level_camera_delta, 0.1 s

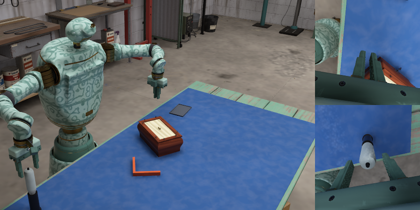R -486 873 1135, 0 100 0, -57 0 -82, 62. L 16 913 1907, 0 100 0, 83 0 -56, 11. Base. Camera 1087, 1 45 89, 100 -2 0

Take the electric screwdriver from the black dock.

R500529500500500500500 L500500500 B500500500
